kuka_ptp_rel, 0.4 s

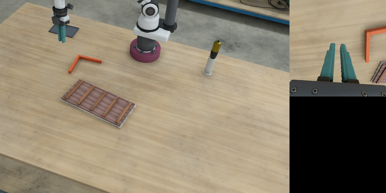R joints 71 38 97 0 49 -80, 178 -405 849, 15 0 -99, 21 98 3, 11. Camera 1196 291 1781, -65 -14 -75, -31 95 9

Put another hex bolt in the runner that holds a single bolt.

PTP_REL {A1 11.78, A2 9.15, A3 -14.46, A4 -3.50, A5 13.00, A6 -42.76}
GRIP(21.2)
